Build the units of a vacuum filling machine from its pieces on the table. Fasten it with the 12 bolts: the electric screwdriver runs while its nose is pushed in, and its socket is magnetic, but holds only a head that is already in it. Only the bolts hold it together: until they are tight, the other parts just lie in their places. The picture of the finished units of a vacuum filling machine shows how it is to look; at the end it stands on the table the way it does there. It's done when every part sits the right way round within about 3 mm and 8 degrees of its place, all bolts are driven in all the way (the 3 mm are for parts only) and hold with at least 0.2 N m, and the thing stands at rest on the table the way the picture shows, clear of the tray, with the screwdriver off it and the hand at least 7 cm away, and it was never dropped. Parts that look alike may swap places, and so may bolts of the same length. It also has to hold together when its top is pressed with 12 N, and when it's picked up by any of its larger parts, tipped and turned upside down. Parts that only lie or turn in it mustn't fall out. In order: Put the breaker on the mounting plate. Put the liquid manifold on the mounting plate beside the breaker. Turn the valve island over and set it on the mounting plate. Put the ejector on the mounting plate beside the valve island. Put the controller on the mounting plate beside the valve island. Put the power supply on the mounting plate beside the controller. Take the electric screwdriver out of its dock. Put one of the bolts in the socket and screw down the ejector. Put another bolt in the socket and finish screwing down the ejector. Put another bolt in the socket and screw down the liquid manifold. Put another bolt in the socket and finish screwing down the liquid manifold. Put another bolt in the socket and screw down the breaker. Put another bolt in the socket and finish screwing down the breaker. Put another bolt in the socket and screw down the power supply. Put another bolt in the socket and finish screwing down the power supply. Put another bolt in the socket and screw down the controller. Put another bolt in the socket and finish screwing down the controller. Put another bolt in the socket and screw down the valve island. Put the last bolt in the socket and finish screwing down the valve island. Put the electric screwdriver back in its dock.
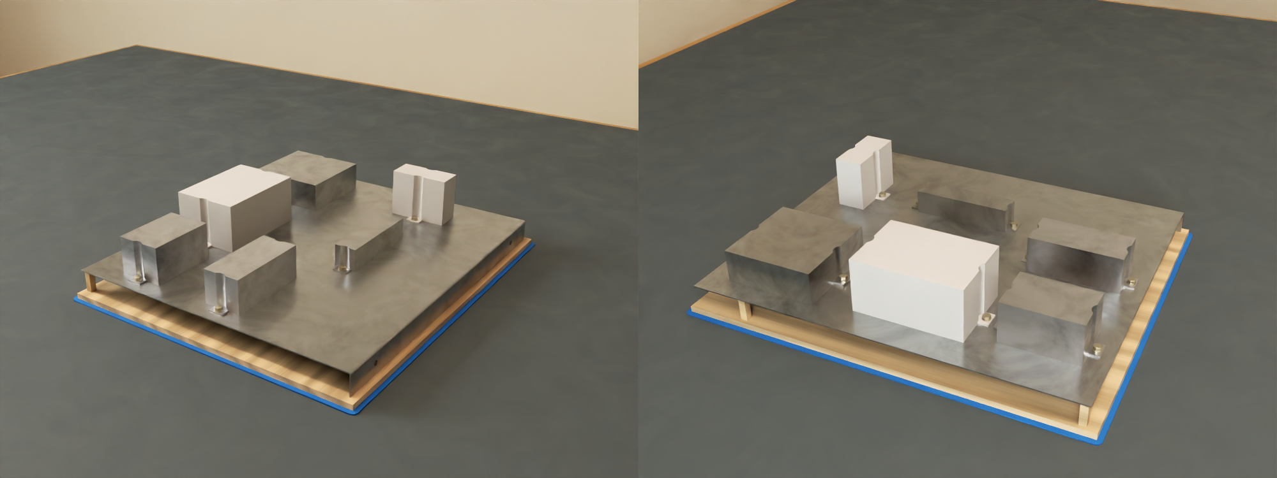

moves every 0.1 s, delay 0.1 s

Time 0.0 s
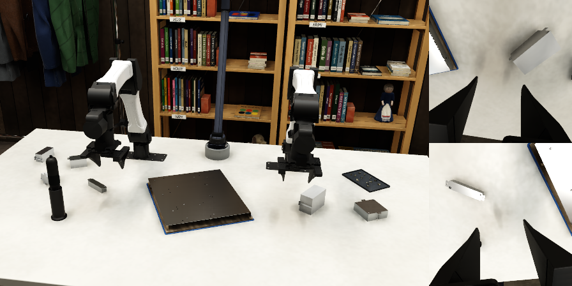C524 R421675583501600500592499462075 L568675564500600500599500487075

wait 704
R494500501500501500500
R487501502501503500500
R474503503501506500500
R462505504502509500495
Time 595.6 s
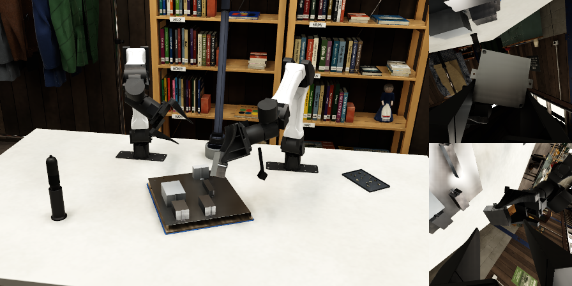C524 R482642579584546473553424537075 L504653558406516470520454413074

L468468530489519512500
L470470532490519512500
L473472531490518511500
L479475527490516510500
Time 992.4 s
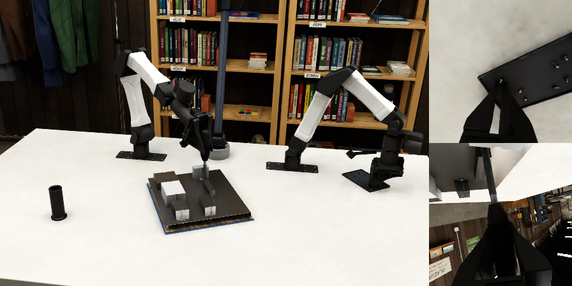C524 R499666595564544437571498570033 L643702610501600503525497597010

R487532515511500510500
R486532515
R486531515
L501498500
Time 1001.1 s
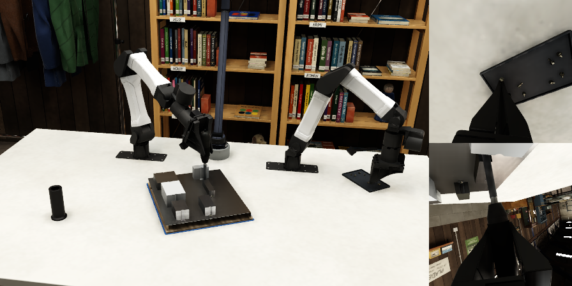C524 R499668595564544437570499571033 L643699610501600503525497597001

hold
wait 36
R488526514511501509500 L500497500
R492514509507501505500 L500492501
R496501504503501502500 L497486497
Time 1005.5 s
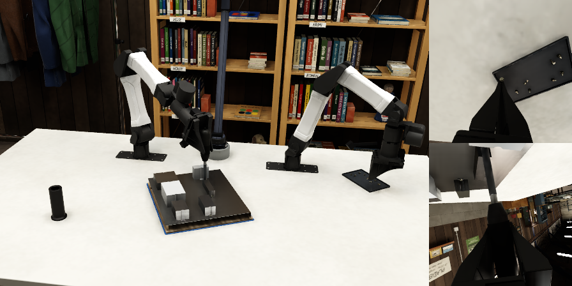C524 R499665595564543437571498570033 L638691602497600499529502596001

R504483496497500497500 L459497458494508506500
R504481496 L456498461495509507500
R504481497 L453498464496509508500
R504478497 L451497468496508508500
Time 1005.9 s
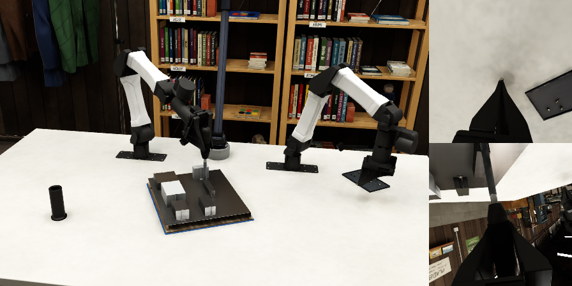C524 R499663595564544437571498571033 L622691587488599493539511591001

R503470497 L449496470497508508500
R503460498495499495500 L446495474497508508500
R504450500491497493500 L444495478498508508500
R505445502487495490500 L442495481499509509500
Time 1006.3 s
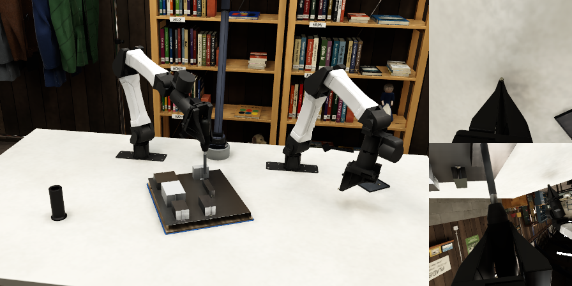C524 R499653596566541437570498572033 L603689576477597490547520586001

R505444504483493487500 L442494485499509509500
R505446508481491486500 L442493488500508509500
R503448511480489486500 L441493492501508509500
R501453514479489487500 L441493496502509509500
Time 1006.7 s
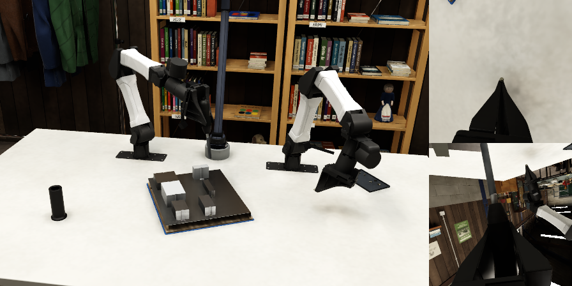C524 R500637599577521439562503579033 L581687571465593493554526580001

R500462517479488488500 L442493501502509509500
R500472520479487490500 L441492505503509509500
R500485523480486492500 L441492509504509509500
R500496522482487495500 L442491512504509509500
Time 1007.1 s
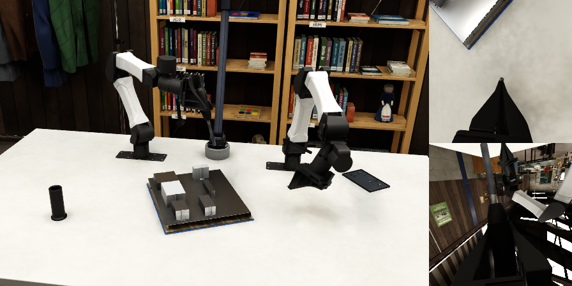C524 R499631607587502450549514586033 L559684571454589501560531574001

R501504516485489496500 L443489515505509508500
R502505509489493497500 L445488519506509508500
R503500503492496497500 L447489523506509508500
R503494500 L448490526506509508500
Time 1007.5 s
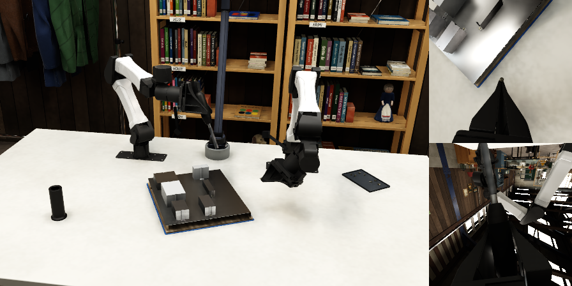C524 R500637612592498460540521589033 L538680578445583512565533568001

L450490529507510507500
L452488532508510506500
L455488535508510506500
L460488535508509505500
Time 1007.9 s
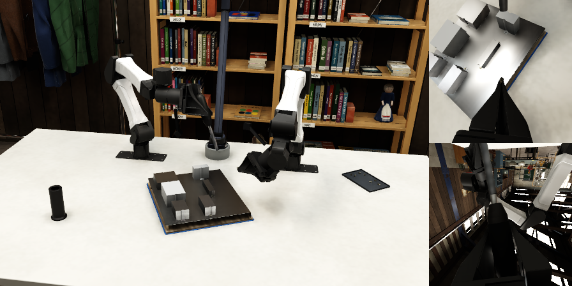C524 R500638612592498460539521589033 L520676589441576527571533562001

L468490532507508504500
L477492525505506503500
L485495517504504502500
L491497510
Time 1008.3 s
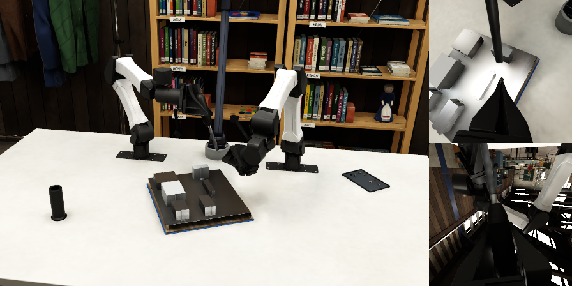C524 R500638612592498460539521589033 L510673599440571537575532558001

L495497505
L497496503
L498495502
L498496501
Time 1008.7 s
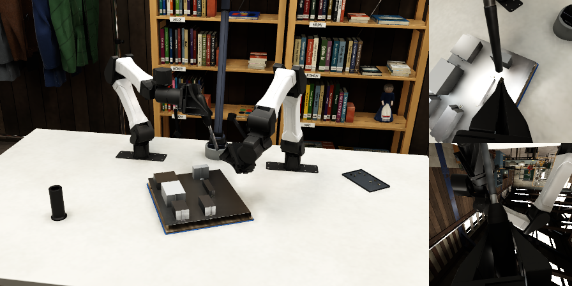C524 R500638612592498460539521589033 L509672600441571538575531558001

hold
hold
hold
hold
hold
hold
hold
hold
hold
hold
hold
hold
hold
hold
hold
hold
hold
hold
hold
hold
hold
hold
hold
hold
hold
hold
hold
hold
hold
hold
hold
hold
R501486499
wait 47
L499498501501500500500
L499497502502499501500
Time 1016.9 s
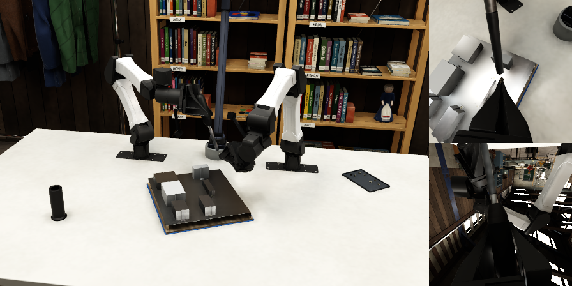C524 R500638612592498460539521590033 L509672600441571538575532558001

L498496503503499501500
L498496504503499501500
L498496503
L499496502502500501500
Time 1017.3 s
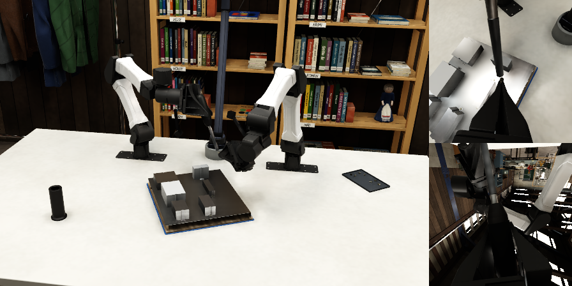C524 R500638612592498460539521590033 L508670601439569540574531560001

L499497502
L499497502
R502487499 L499497502
R502488499495500497500 L498496501
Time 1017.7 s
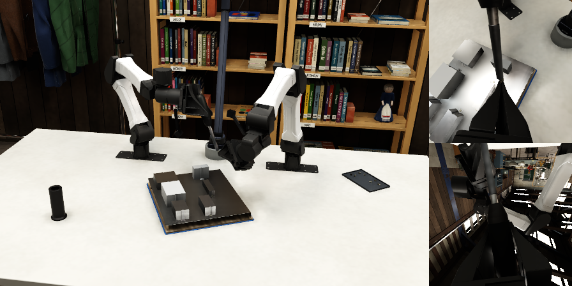C524 R500638612592498460539521590033 L508669602439568541574530560001

R501489498 L498496501501499501500
R500490498 L498496501
R500490498496500498500 L497496502503500501500
R500491498 L496495502503500502500
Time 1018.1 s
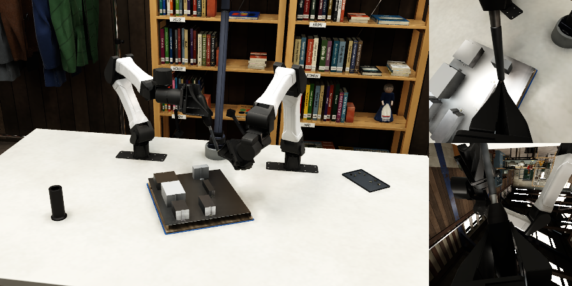C524 R500639612592498461539522590033 L508669601439569540574531560001

R500491498497501498500 L496495501
R501492499 L496494501
L496494501
R500493498497500498500 L496493501505498501500
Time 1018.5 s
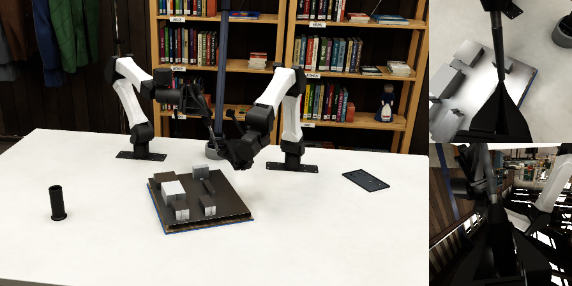C524 R500639611592498460539521589033 L507669601439569540574530560001

R500494499 L497493502509495497500
R500494499498500499500 L498494503513492494500
R500495499 L498493503515491493500
L498493504514491494500
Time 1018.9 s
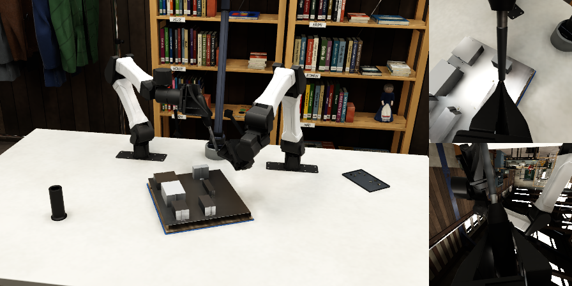C524 R500638611592498460540522589033 L507669601442569543572519567001

R501496500 L499492504512492495500
R501496500499502498500 L499492504510492498500
R500496500501506496500 L498491504506493502500
R500496499503509495500 L497491504503493505500
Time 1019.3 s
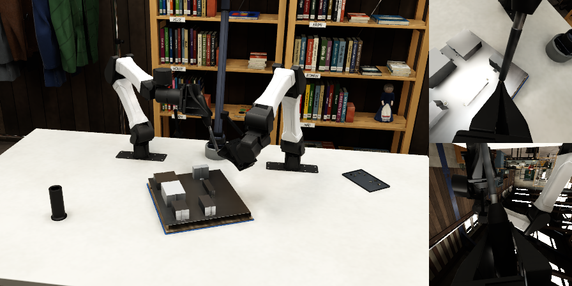C524 R500638611591497459541521589033 L508669602443569545566506575001

R500496498504511494500 L497492503501493507500
R500497498504511494500 L497492502500493507500
R500496499503511494500 L497493502500493507500
R500496499503511494500 L496492502500493506500
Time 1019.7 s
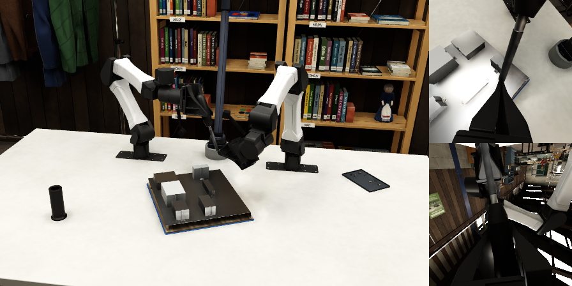C524 R500638611584495447554513583033 L508669602437568538560510580001

R500497498504512494500 L496492502500493506500
R500497498504511494500 L497492501500493507500
R500497499504511494500 L497492502500494507500
R500497500504511494500 L497493503499494507500
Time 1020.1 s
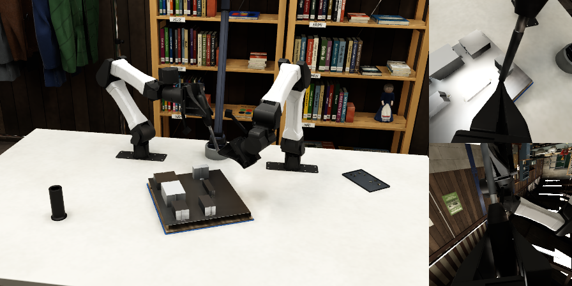C524 R500638610575494434566506575033 L508669602432567530552515584001

R500497499504511494500 L496493503499494507500
R500497499504511494500 L496493503499494507500
R500497499504511493500 L496493502499494507500
R500497500504511493500 L496492502499495507500
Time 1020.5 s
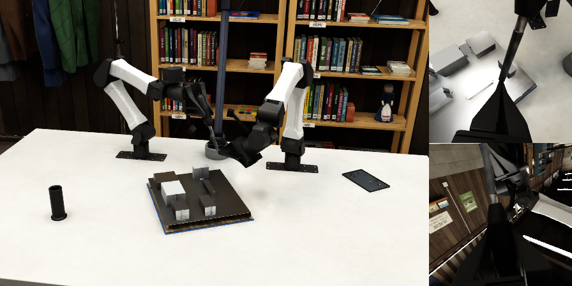C524 R499638610564494424576498564033 L507669602428566521544520588000

R500497500504510493500 L496492502498495507500
R501495500503509493500 L498494501498495505500
R501490500501505492500 L501499499498496502500
R502487500499502493500 L502502497499498500500
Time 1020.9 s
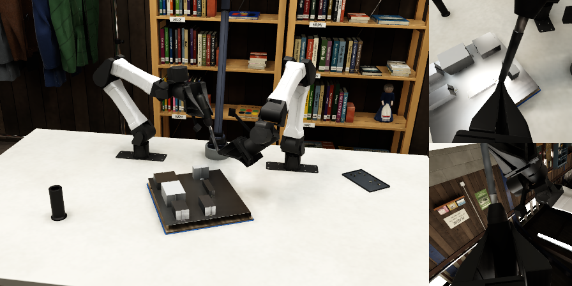C524 R499638610553494415584490553033 L507669602424564513536524590001

R502486500498500494500 L501503497
L501503498
hold
hold
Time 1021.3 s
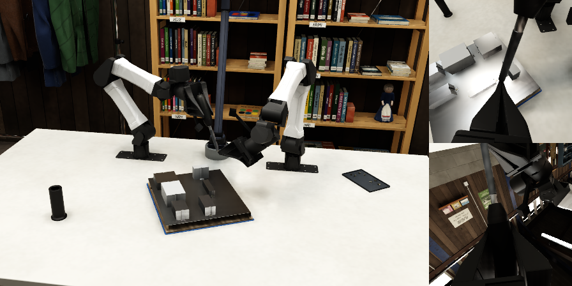C524 R499638610552494415584490553033 L508669601424564513536525590001

hold
hold
hold
hold
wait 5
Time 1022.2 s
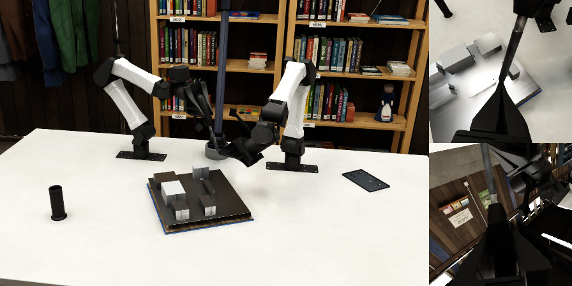C524 R499638610552494415585489552033 L508669601424564513536525590000

hold
hold
hold
hold
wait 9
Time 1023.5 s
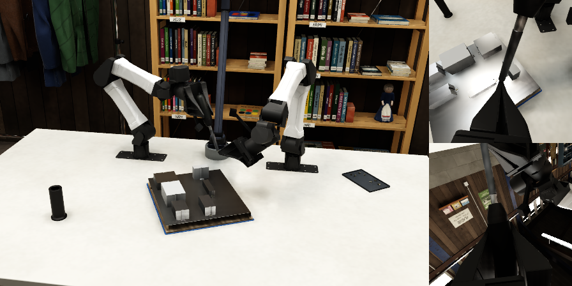C524 R499638609552494415585489552033 L508669601424564513536525590000

hold
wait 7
L500503498500499499514
L500502499500500499510
R502487500 L501500500499500500500
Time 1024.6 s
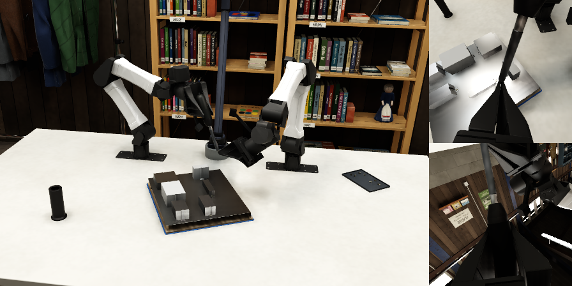C524 R499638609552494415585489552033 L508669601424564513536525590014

L501499500
hold
R501487500 L500500500500500500500
R501485502 L500501499
R502486500498498499500 L503502498
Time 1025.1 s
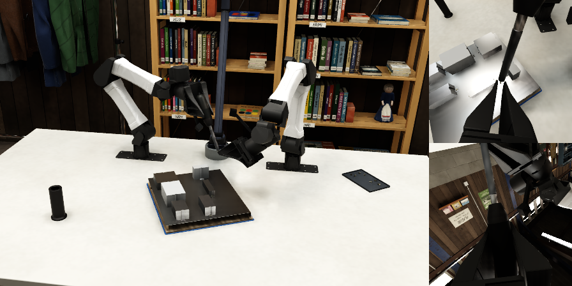C524 R499638609552494415584489552033 L508669601424563513536525590010

R503489494500496504500 L507502497
R505494490502493508500 L511499496
R506499487503492510500 L514496496
R505502487505492510500 L513494497
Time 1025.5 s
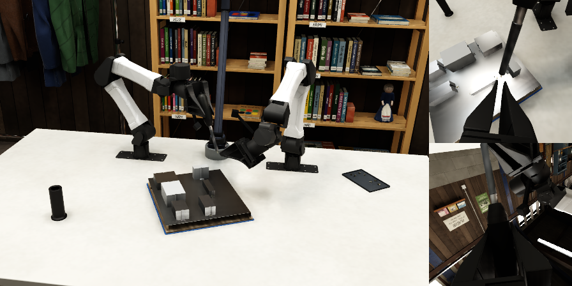C524 R500639607557503418582497557033 L511669600424564512536525590010

R503504487506492510500 L510494498
R501505488508491509500 L506495498
R499506489509491508500 L503497499
R497506490510491507500
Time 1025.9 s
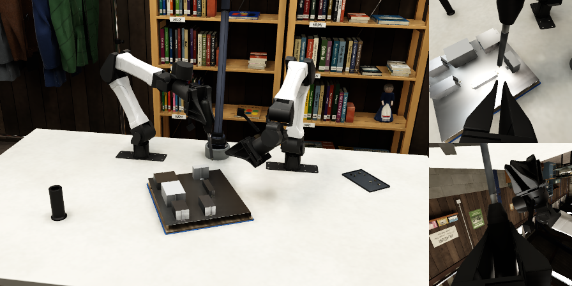C524 R500645603564523427575504566033 L514668599424564512536525590010

R496507492511492506500
R497509494509494503500
R499511496504496500500
R502512497500498498500
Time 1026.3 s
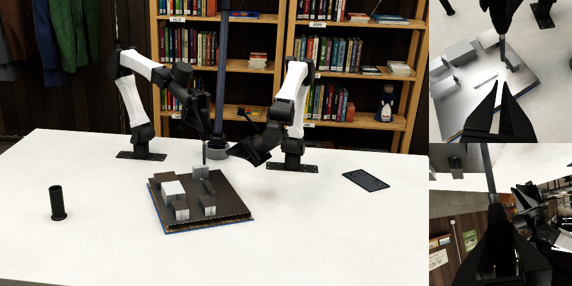C524 R498652602566542438568500573033 L514668599424564512536525590010

R504512498
R505510497
R505506497
R504501497
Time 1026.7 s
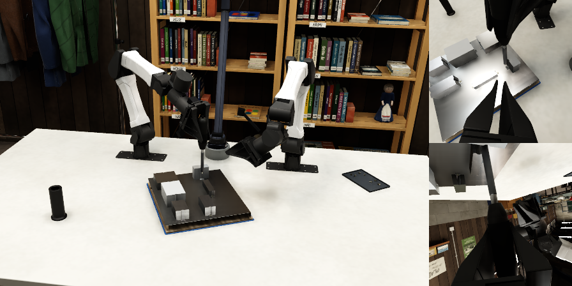C524 R497660603566544440568499574033 L514668599424564512536525590010

R504496497
R505492497
R505490496
hold
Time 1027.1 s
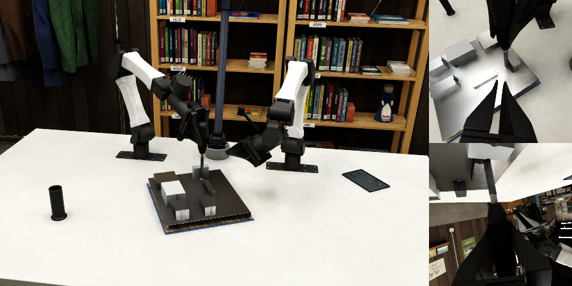C524 R497663603567544440567499574033 L514668599424564512536525590010

hold
hold
hold
hold
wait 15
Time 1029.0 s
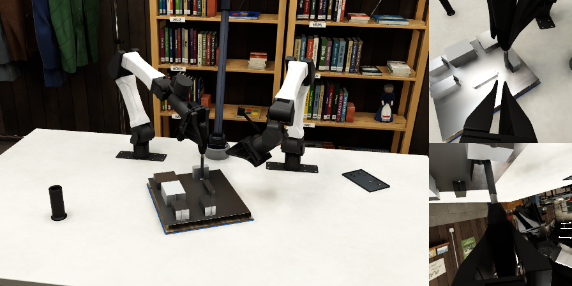C524 R497663603567544440567499574033 L514668599424564512536525590010

hold
hold
hold
hold
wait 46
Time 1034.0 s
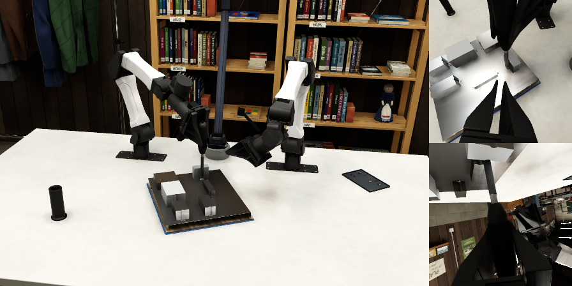C524 R497663603567544440567499574033 L514668599424564512536525590010

hold
hold
hold
hold
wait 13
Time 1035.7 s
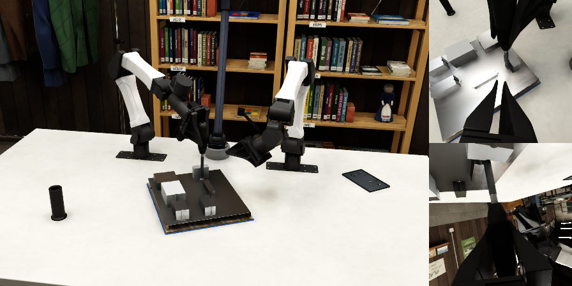C524 R497663603567544440567499574033 L514668599424564512536525590010

hold
hold
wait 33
L501500499
R504489498496500495500 L506502494499498499500
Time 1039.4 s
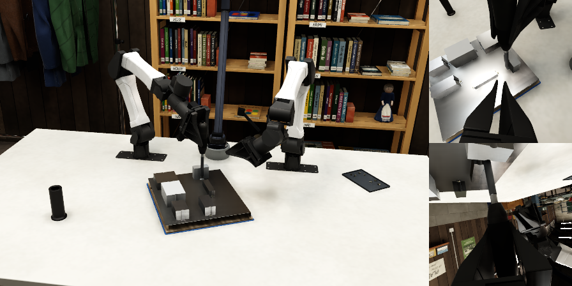C524 R497663603567544440567499574033 L514668599424564512536525590010

R503490500 L512504487498496498500
R503491499 L522507477496492495500
R503492498495500496500 L531509470495490494500
R504492497 L539512467494488492500
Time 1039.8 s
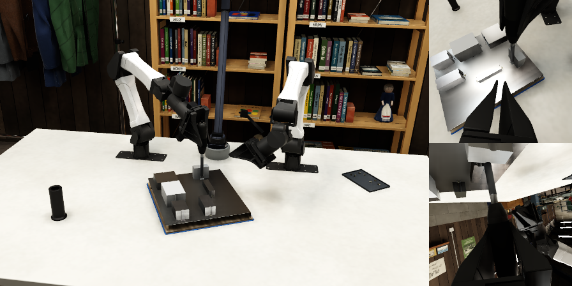C524 R497663604567543440567499574033 L520669593426567505530527591010

R504493497 L544513468495487491500
R504492496 L547514470495487491500
R504493496 L549514473496488491500
R504493496 L551513477496488491500
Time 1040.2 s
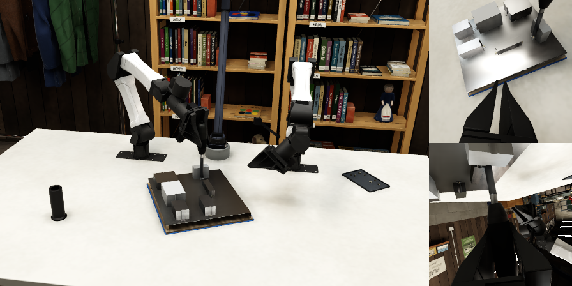C524 R497664605567542439567499574033 L536674582434574489518531593010

R504493496497500497500 L552512480497488490500
R504493496 L553512484498488490500
R503493496 L555512487499489490500
R502495497499500498500 L556512491500489490500
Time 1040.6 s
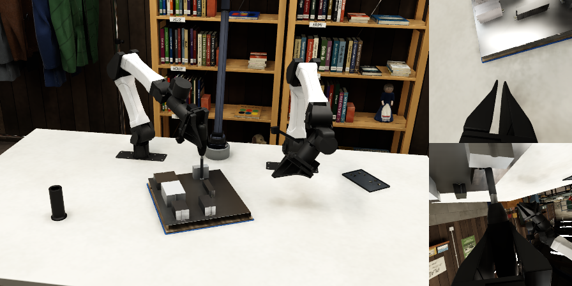C524 R496665604567542439568499574033 L556679574447581476507532594010

R501498497500500499500 L556512495500489491500
R500501499502500500500 L557511499501489491500
R499503500503500501500 L556510504502489491500
R499504501 L555509509503489491500
